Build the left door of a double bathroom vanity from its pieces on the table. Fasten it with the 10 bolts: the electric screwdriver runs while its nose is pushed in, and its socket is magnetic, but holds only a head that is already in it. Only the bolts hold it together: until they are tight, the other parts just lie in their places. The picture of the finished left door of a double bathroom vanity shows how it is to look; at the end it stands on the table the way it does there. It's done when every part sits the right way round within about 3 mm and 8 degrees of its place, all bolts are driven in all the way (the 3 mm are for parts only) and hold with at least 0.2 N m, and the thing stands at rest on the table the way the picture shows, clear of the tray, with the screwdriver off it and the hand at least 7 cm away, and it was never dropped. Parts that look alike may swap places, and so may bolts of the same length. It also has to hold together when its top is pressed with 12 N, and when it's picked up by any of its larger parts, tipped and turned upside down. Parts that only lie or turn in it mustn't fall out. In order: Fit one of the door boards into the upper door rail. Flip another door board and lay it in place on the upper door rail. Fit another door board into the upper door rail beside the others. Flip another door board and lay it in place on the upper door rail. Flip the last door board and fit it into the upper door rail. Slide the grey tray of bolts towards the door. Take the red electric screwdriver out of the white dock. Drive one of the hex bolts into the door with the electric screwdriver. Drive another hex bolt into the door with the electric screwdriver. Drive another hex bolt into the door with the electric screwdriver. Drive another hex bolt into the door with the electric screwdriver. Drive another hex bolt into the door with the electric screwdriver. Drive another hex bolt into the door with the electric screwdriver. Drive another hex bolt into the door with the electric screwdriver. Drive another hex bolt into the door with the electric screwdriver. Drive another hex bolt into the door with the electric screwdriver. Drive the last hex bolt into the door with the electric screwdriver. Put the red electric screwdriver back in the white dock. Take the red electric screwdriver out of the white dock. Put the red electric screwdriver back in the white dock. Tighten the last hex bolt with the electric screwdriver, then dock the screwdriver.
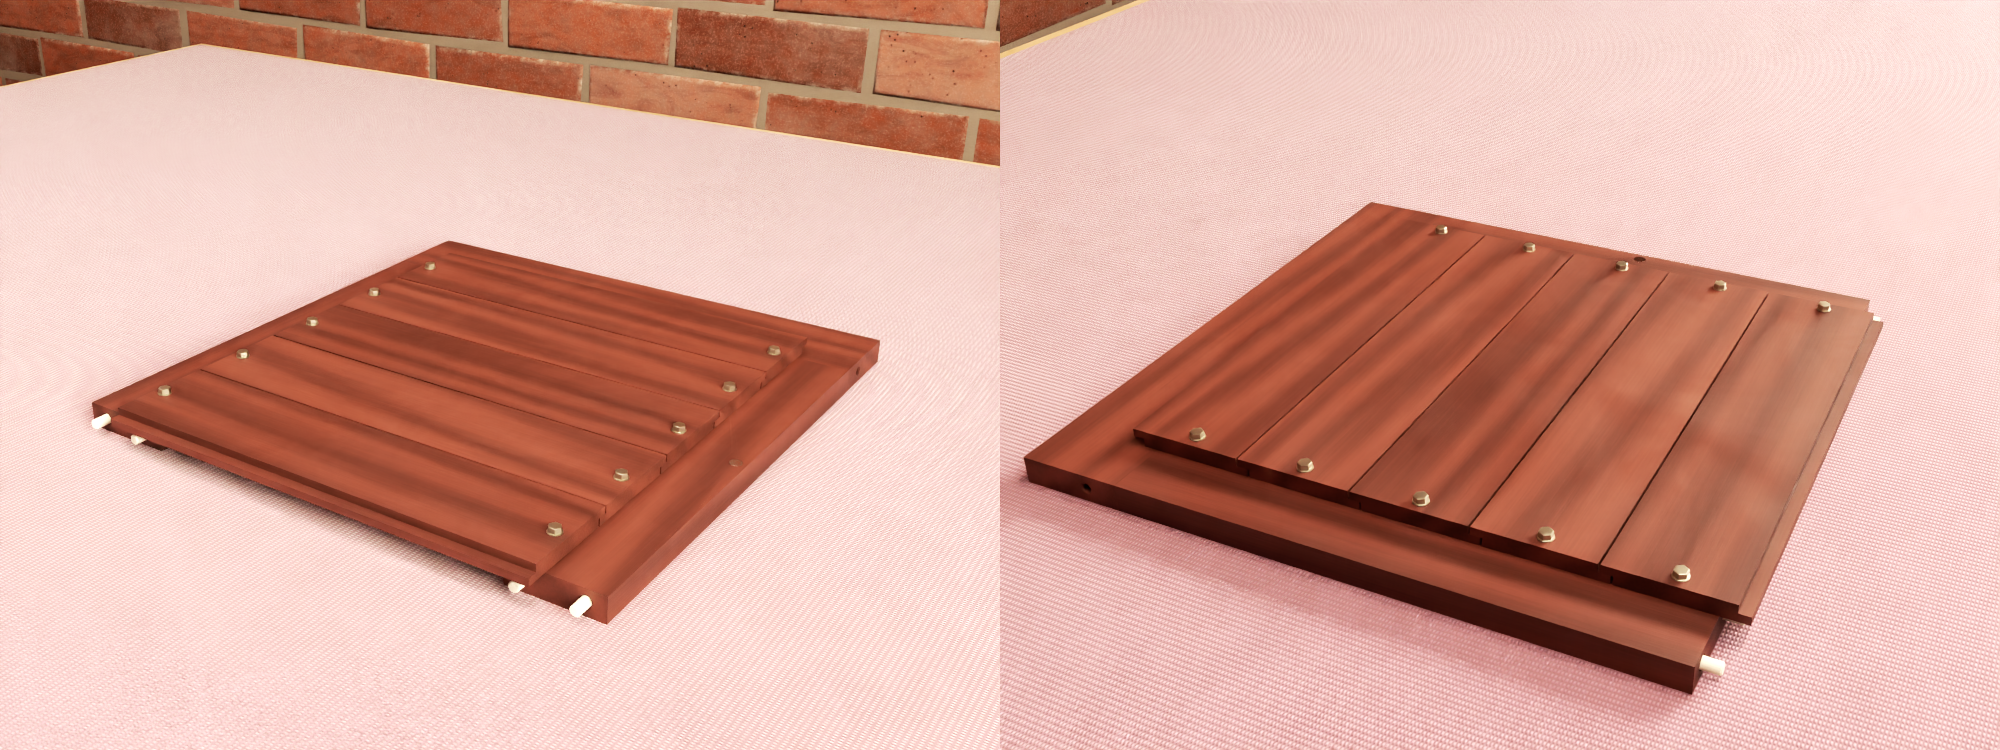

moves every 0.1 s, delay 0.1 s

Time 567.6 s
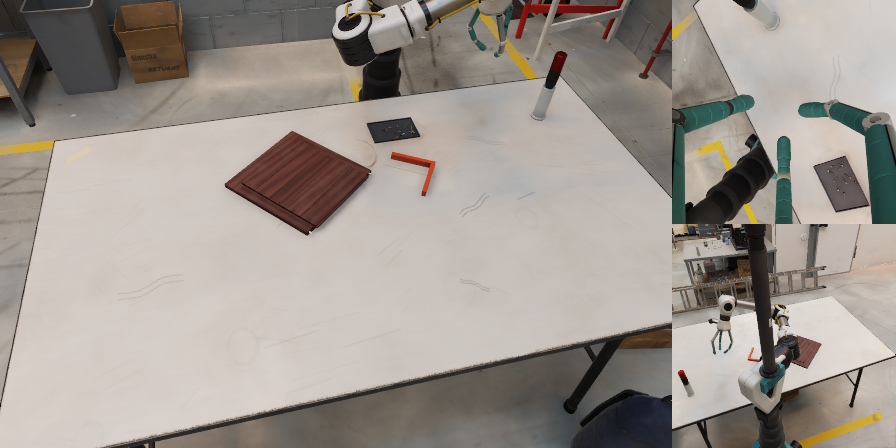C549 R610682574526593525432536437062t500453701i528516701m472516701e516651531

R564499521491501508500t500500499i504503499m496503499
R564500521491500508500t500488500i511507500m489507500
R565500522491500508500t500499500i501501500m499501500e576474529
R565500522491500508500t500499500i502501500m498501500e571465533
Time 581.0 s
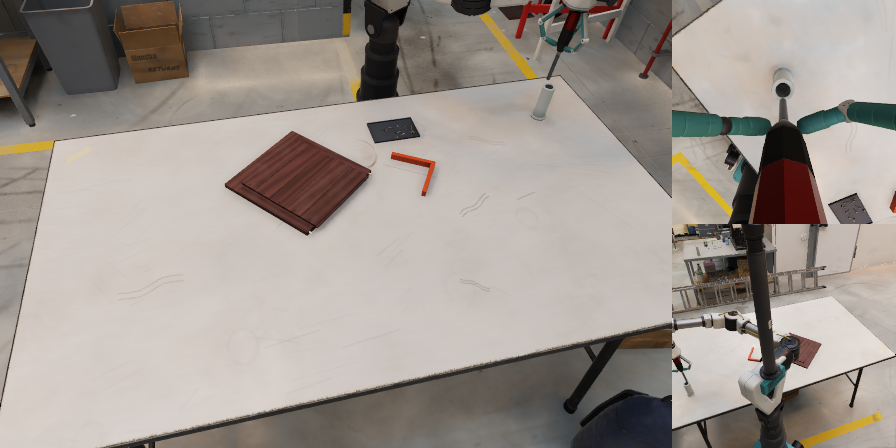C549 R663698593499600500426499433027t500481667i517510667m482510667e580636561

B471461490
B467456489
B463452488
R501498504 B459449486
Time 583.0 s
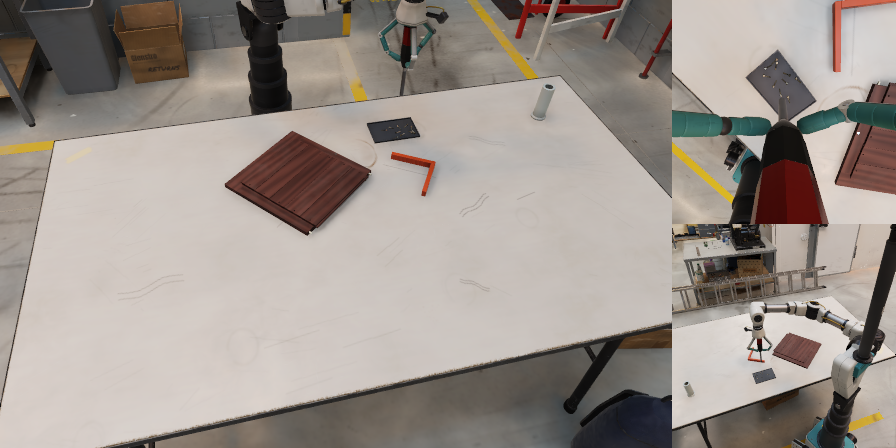C549 R549697570500600500417501444027t500481667i517510667m482510667e464636552

hold
hold
hold
hold
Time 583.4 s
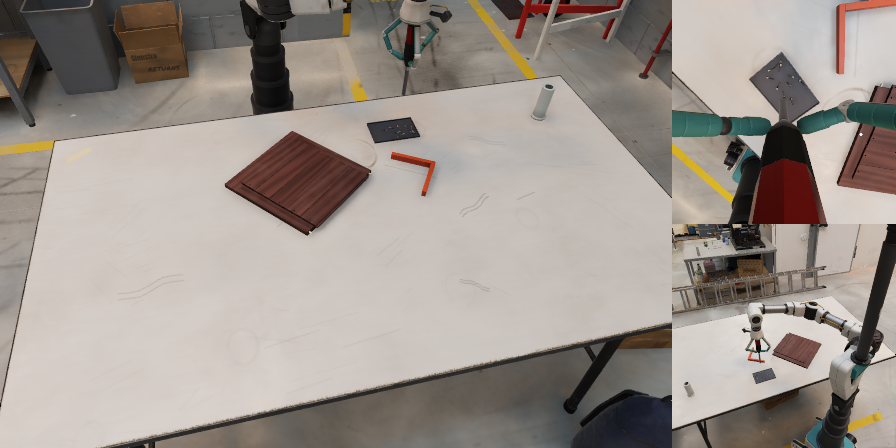C549 R550697571500600500417500444027t500481667i517510667m482510667e464636552

hold
hold
hold
hold
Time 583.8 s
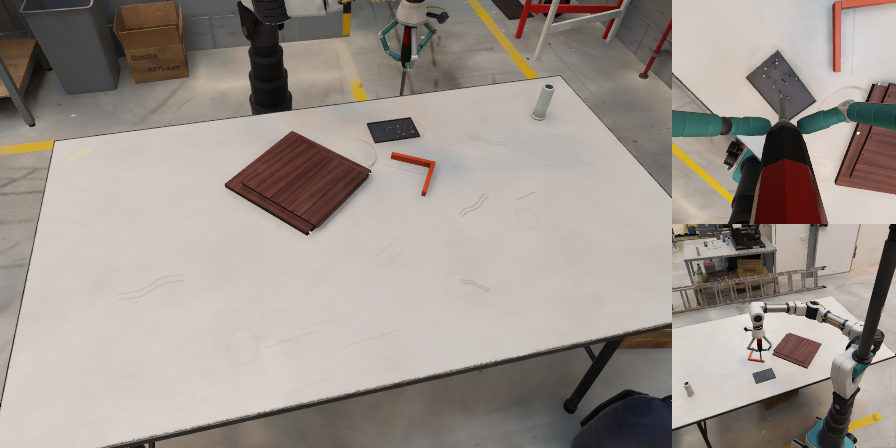C549 R549697570500600500417501444027t500481667i517510667m482510667e463636552

hold
Ri495497497
hold
hold
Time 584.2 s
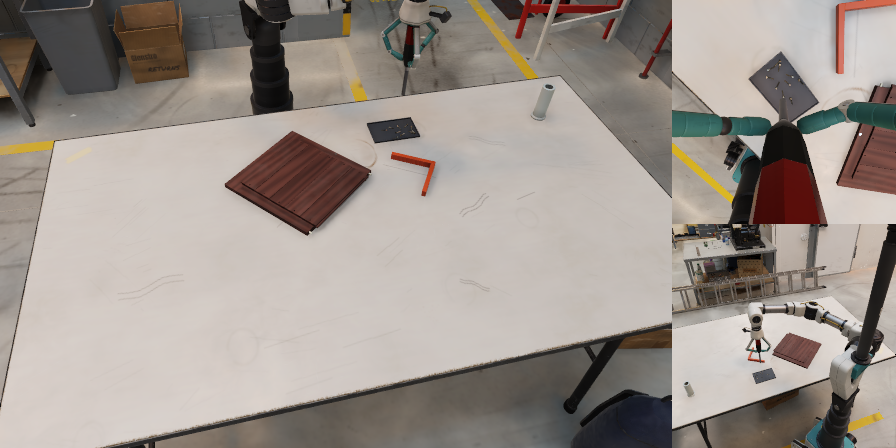C549 R550697571500600500417500444027t500481667i518510667m482510667e464636552

Rm506495496
hold
hold
Rt500505498
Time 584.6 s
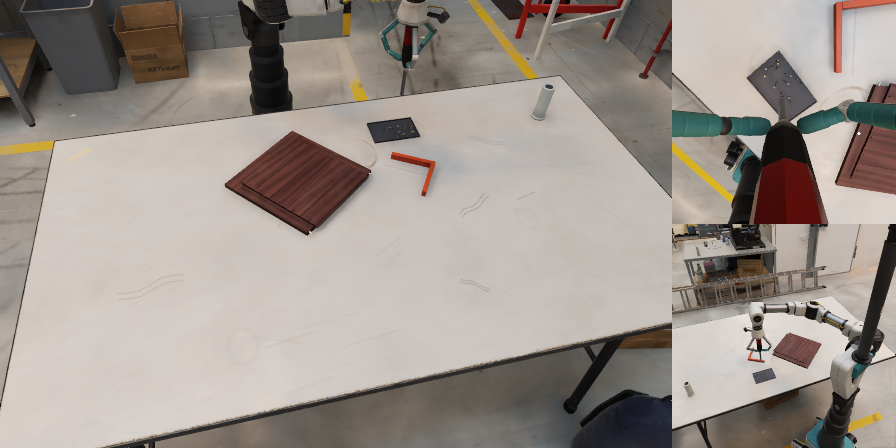C549 R549697570500600500417500444027t500481667i518509667m482510667e463636552

hold
hold
hold
hold
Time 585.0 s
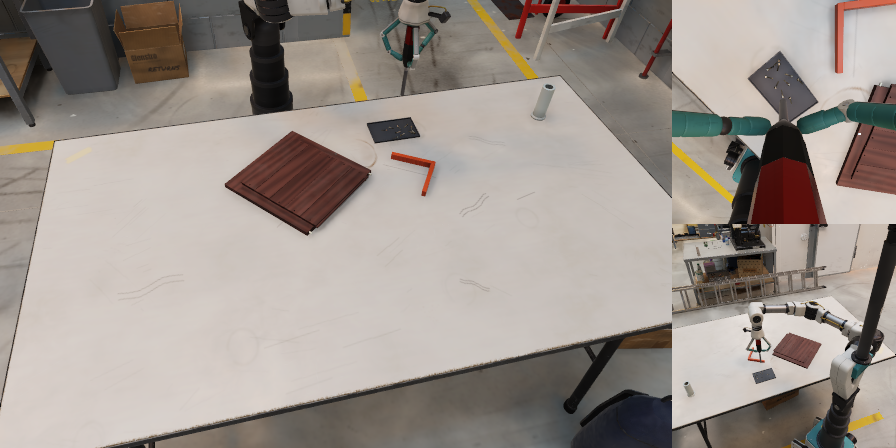C549 R550697571500600500417500444027t500480667i518509667m482510667e464636552

hold
hold
hold
hold
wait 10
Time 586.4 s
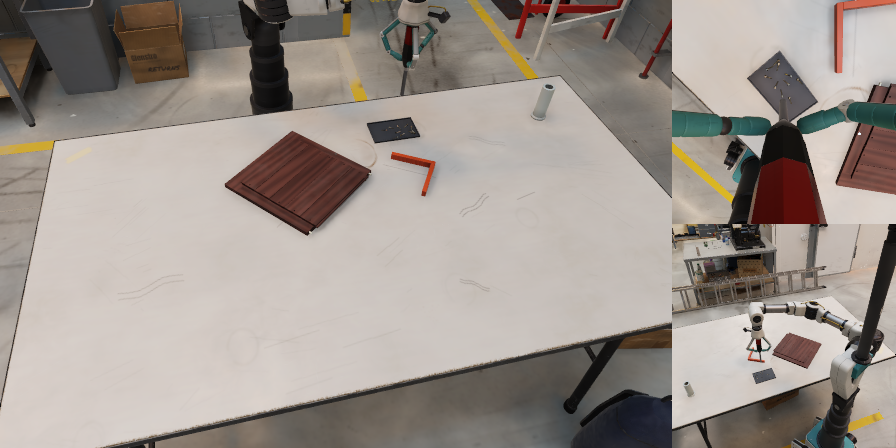C549 R550697571500600500417500444027t500481667i518509667m482510667e464636552

hold
hold
hold
Rm506496497
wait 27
Rt500506497
hold
hold
R500499503500502500500
R498506507500511500500
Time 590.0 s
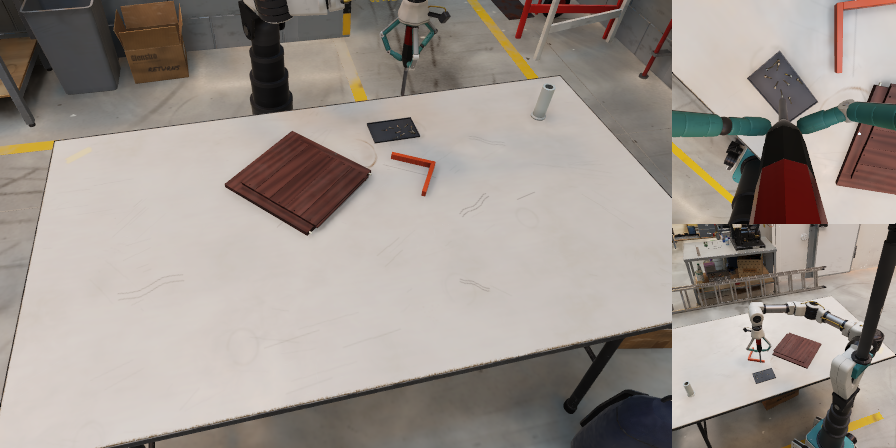C549 R550697571500600500417500444027t500481667i518510667m482510667e464636552

R496514511499521500500
R495521515498531500500
R494524517498536500500
R494526518498538500500
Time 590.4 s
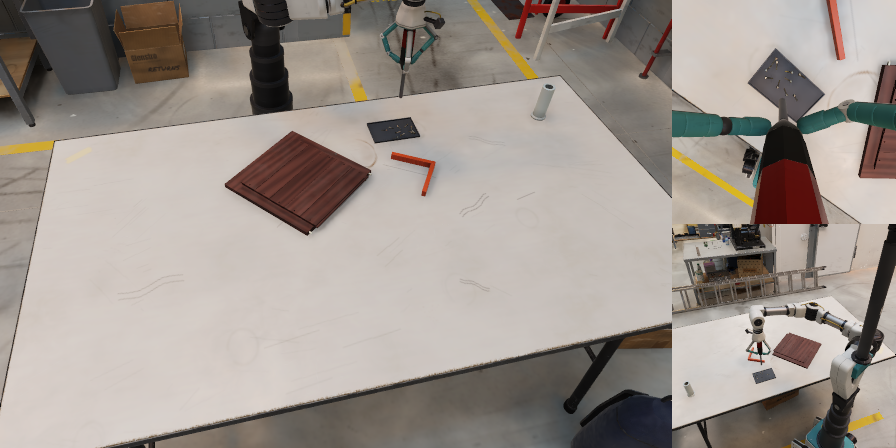C549 R549702574500600499407500464027t500481667i518510667m482510667e463638552

R493526519499539500500
R493526519499539500500
R493526519499539500500
R493525519498538500500
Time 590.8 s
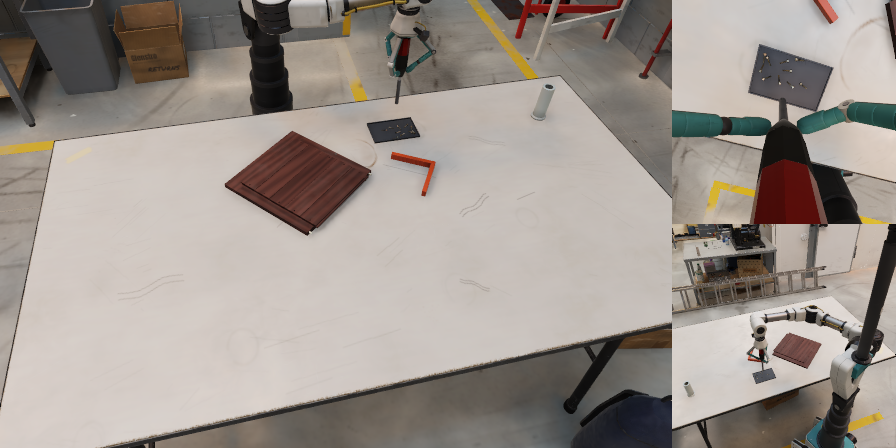C549 R547711579499600498400499507027t500481667i518510667m482510667e463643552

R494523517498535500500
R496516513499525500500
hold
hold
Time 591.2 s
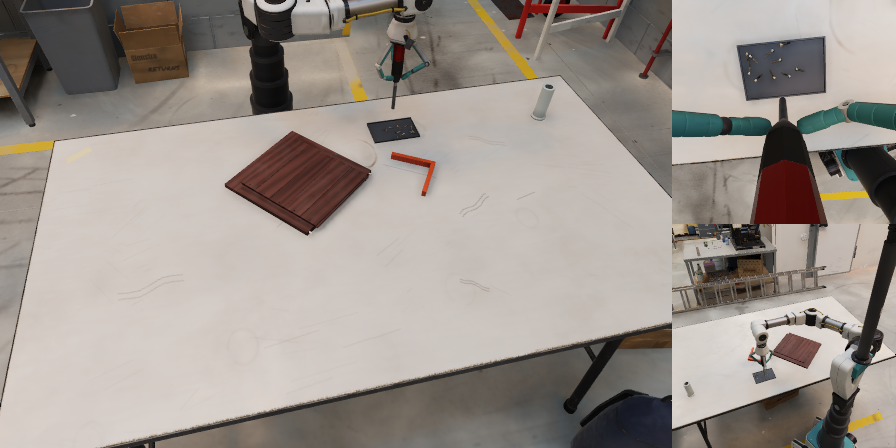C549 R545719584498600496409500541027t500481667i517510667m482510667e464648553

hold
hold
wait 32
Rm507495497
hold
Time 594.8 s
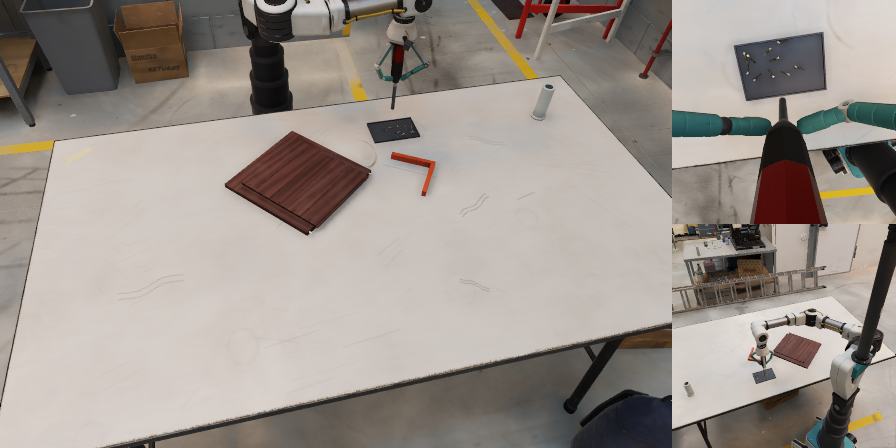C549 R545719584498600497410500543027t500481667i517510667m482510667e464649553

R498499503
R491503508500501499500
R485508512501501498500
R482514515502500498500
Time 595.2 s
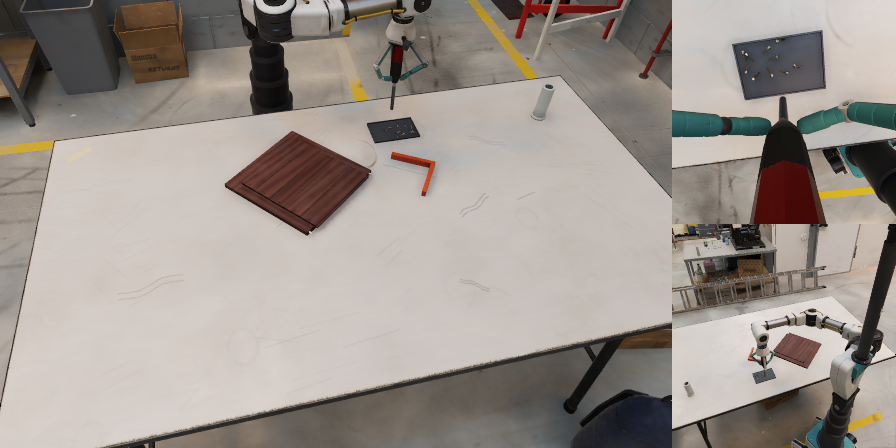C549 R544720585499600497410500543027t500481667i517510667m482510667e463649553

R484518513t500505498
R490522509502500500500m507495496
R495523506i495498497
R499520504
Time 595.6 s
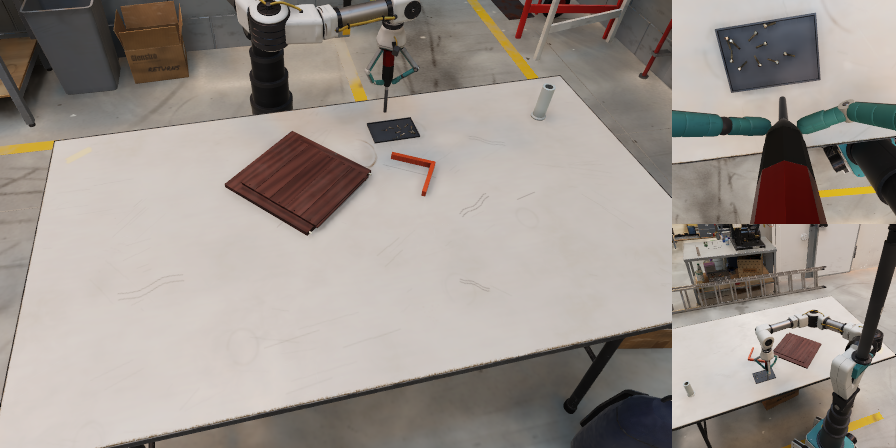C549 R539727589500600499410501543027t500481667i517510667m482510667e459655550

R500515502
R500508502
hold
hold
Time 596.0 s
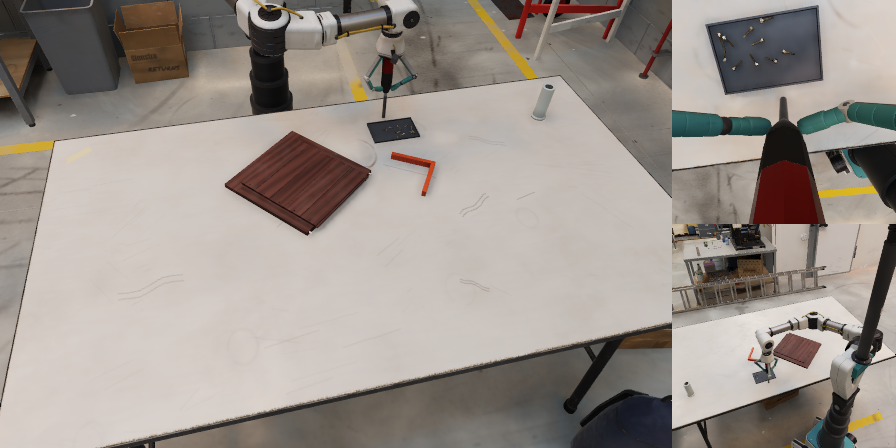C549 R539731589500600499410500544027t500481667i517510667m482510667e459657551

hold
R500498501i495497497
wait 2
R500499501
R500500501
R500501501
R500502501
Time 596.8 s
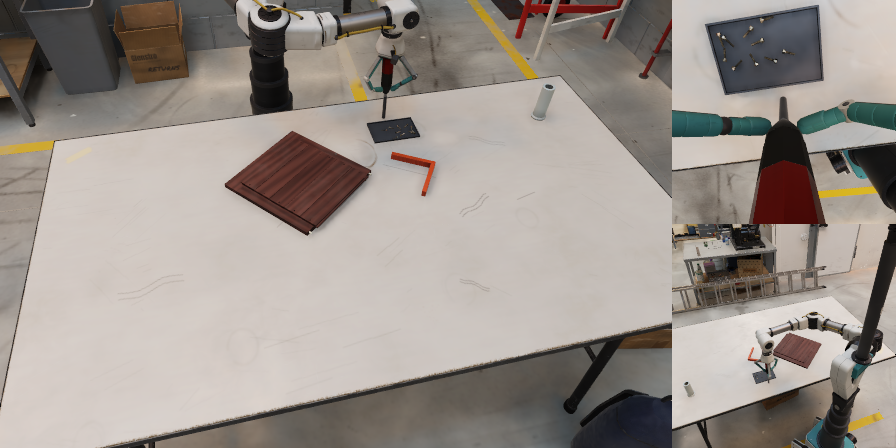C549 R539732589500600499410500544027t500481667i517510667m482510667e459657551

R500502501
R500498501
hold
hold
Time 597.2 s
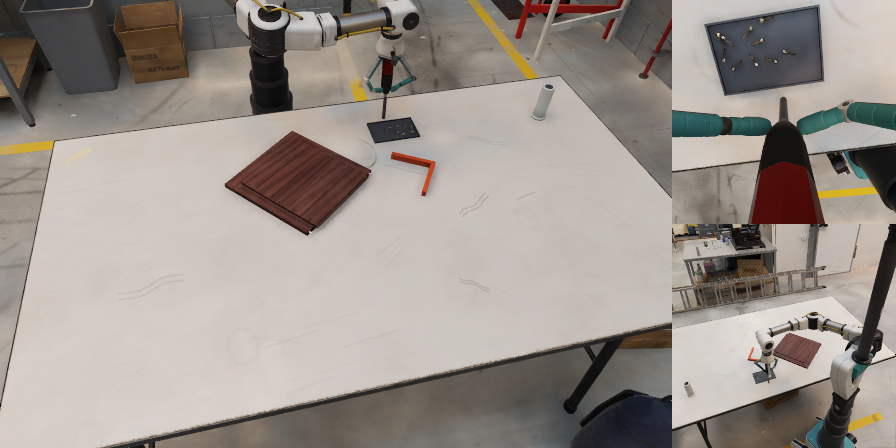C549 R539732589500600499410500544026t500481667i517510666m482510667e459657551

R500498502t500505497
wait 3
Rt500504498i496498498m505496497
Rt500503499i497499499m504497498
Ri498499499m503497498
R500499502t500502499
R500500502i499500499m502498498
R500501503t500502499
R500502503
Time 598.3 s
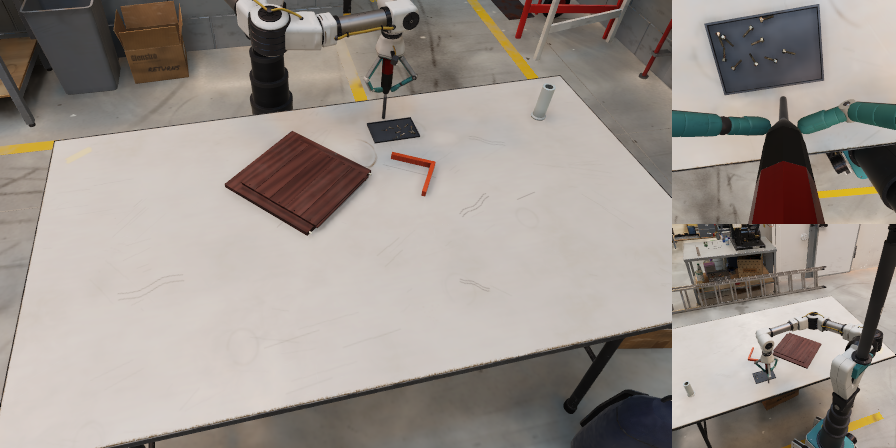C549 R539732589500600499410500544028t500480667i518510667m482510667e459657551

R500503504
R499503503m502498499
R499503503
R499503503
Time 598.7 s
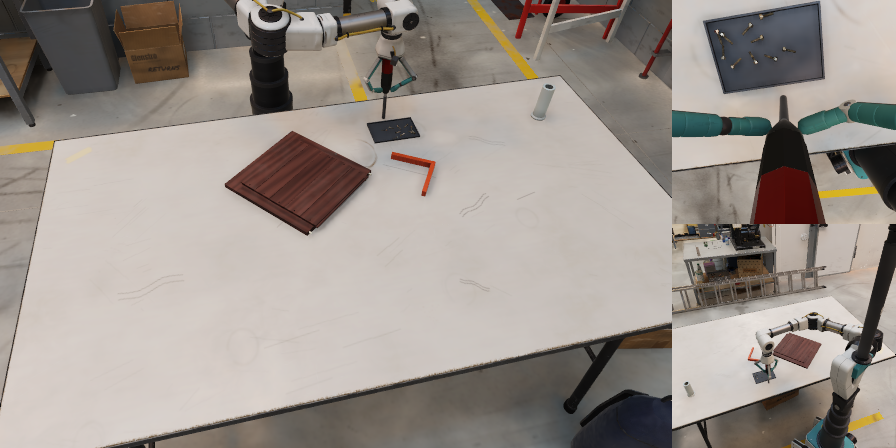C549 R539733590500600499410500544027t500481667i518510666m482509666e459658551

R500503504i499499500m502499500
Rt500502500
R500502503
R500502502i498498500
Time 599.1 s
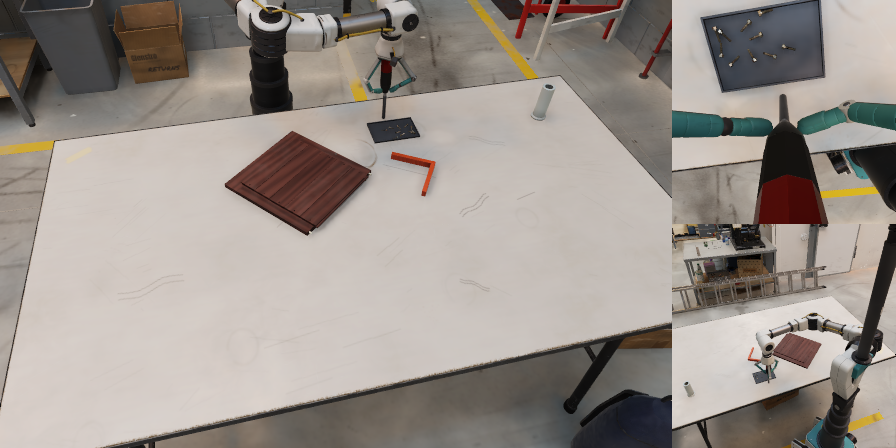C549 R539734591500600499410500544025t500482666i518510666m483509666e459658551

Rm502499500
Rt500501500
Rt500502500i498499500
hold
Rm502500500
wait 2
R500500501t500504498i495497497m504497498
Rt500509495i489493494m510494495
Rt500513492i484490490m515491491
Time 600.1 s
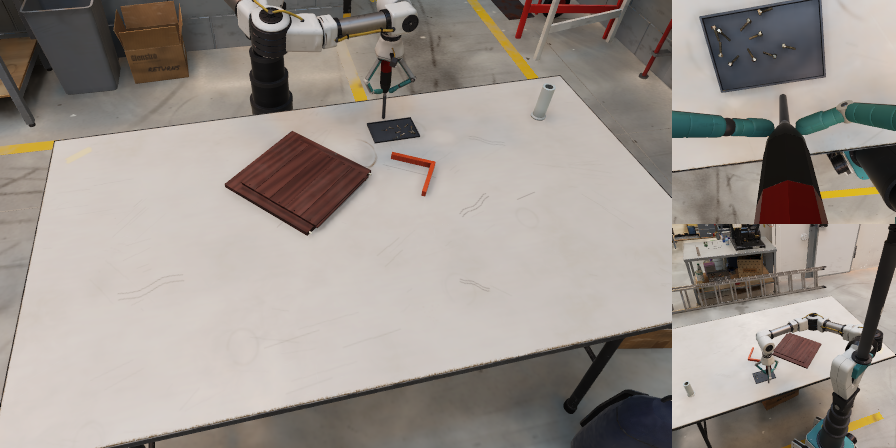C549 R539735591500600499410500544022t500484667i516509667m485508667e459659551

Ri484491491
hold
Rm514493492
hold
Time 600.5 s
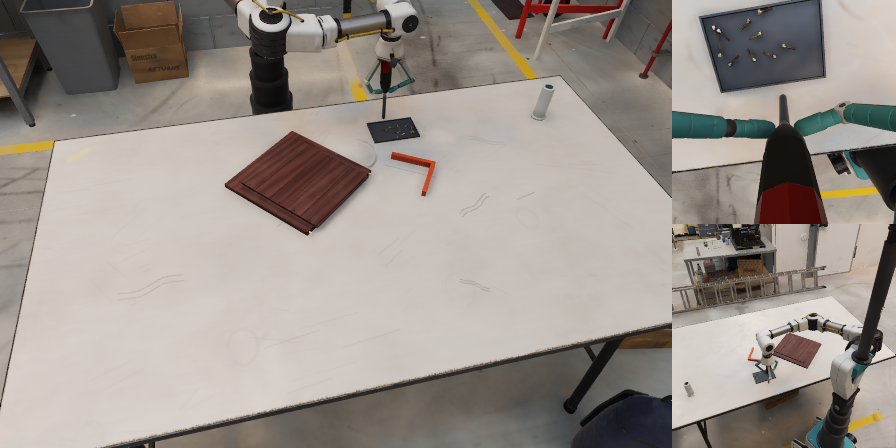C549 R539735591500600500410500544019t500485666i515508666m486508666e459659551

hold
hold
hold
hold
hold
hold
hold
hold
Rm515493491
Ri485490491
hold
hold
hold
hold
hold
hold
hold
Rm515493491
Rt500511494
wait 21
R503492499i485491491
R507482496
R512474490500504500500
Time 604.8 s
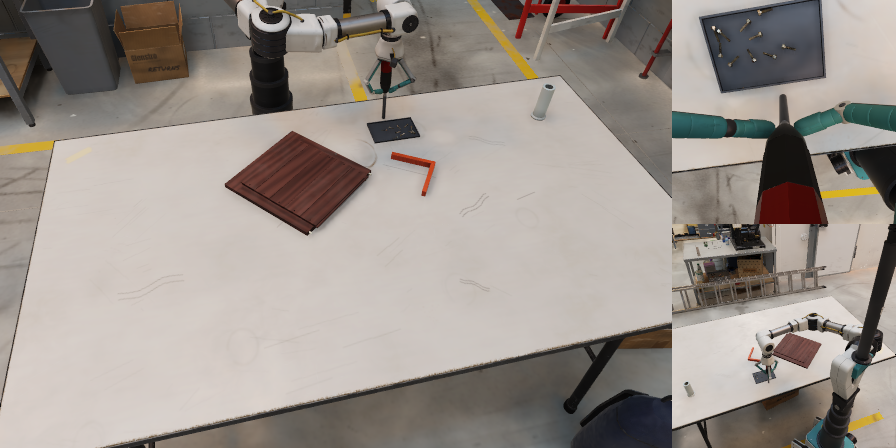C549 R540734590500600499410500544019t500485666i515508666m486508666e459658551

R515471486501509500500
R518478481502519500500
R521485478503529500500
R521493477504536501500
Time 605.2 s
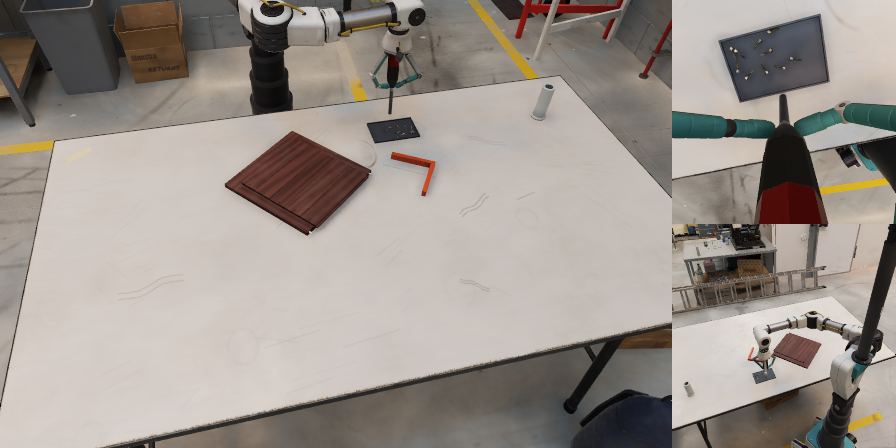C549 R544727586500600501416499554019t500485666i515508666m486508666e461655552

R521497478504538501500
R516498484503530501500
R510499491
R504498497500508500500
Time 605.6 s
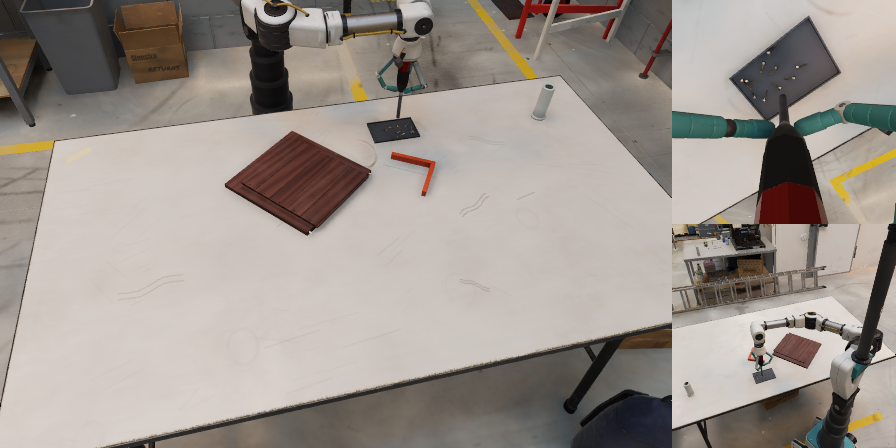C549 R551726579500600506442495581019t500485666i515508666m487508666e463655553

hold
hold
hold
hold
hold
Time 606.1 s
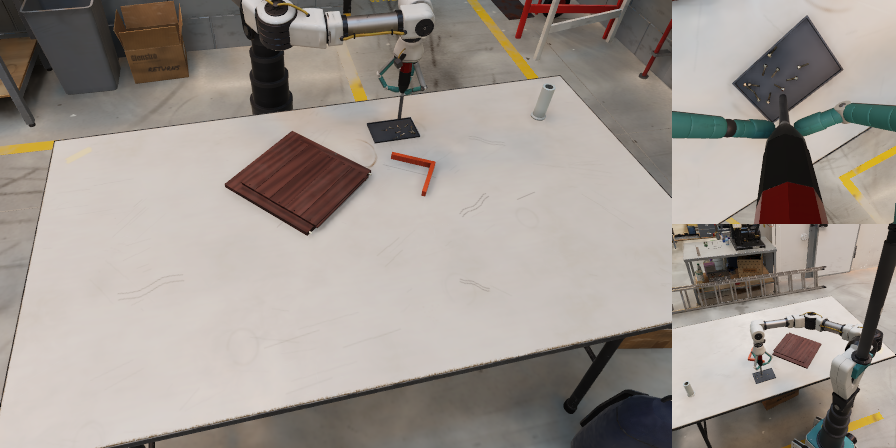C549 R551726578500600505446496584019t500485666i515508666m487508666e464655554

R500498501
hold
hold
hold
hold
hold
hold
hold
Rt500511495
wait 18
Rt500511494
R500499501
R499504500
R498510499m515493491
R498514498
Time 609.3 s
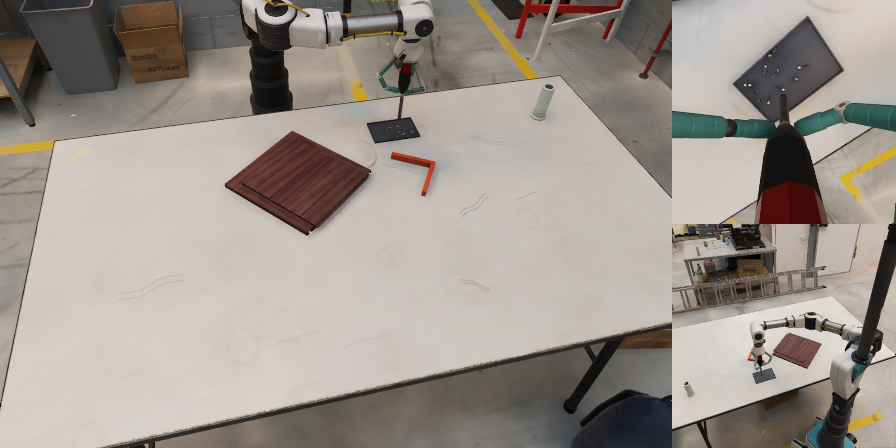C549 R551728578500600505446496584019t500485666i515508666m487508666e463656554

R498515498
R499512500
R499509501501500500500
hold
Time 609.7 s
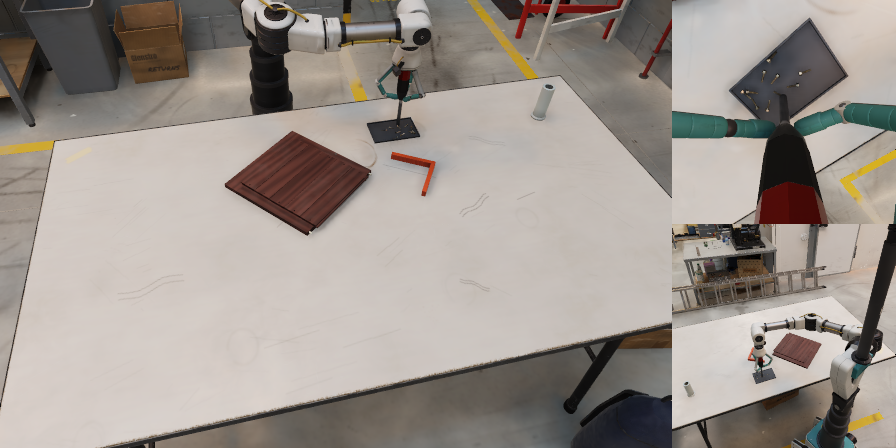C549 R551732577500600505446496584019t500485666i515508666m487508666e463657554

R500501501
hold
Ri484491491
hold
hold
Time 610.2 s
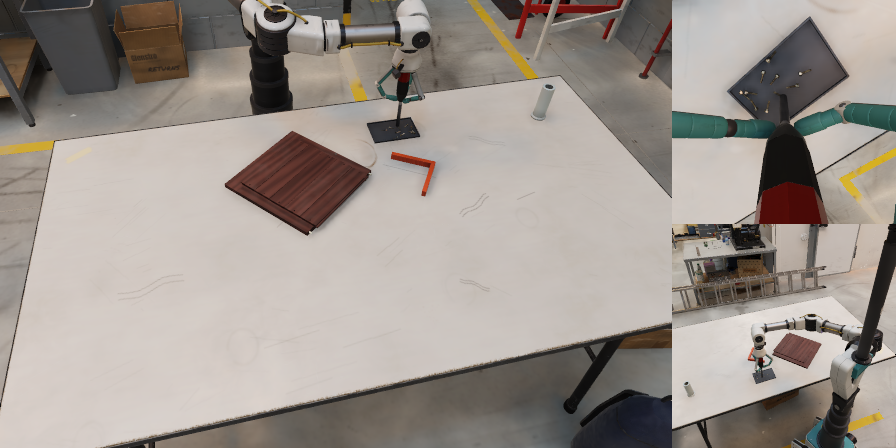C549 R550733577500600506446495584018t500485666i515508666m487508666e462658554

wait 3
R501499502499497500500
R501499504499490500500
R502499506499482500500
R503499508499477499500
